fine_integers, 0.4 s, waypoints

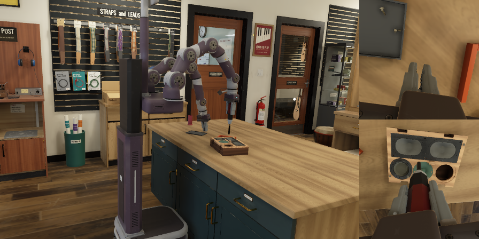R 478 -171 250, 0 1 -100, 8 -100 -1, 31. L 503 174 58, 22 -1 -98, 53 -84 12, 9. Base. Camera -626 -1690 554, 43 88 -19, 90 -43 3
47821,-17129,24957,-31313,-1230,1,3141,50332,17410,5770,29282,8728,3166,902,0,0,0

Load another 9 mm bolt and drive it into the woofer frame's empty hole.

48015,-19377,23180,-31411,-463,74,0,52388,23875,3514,27150,15420,721,1902,-8,7,-4
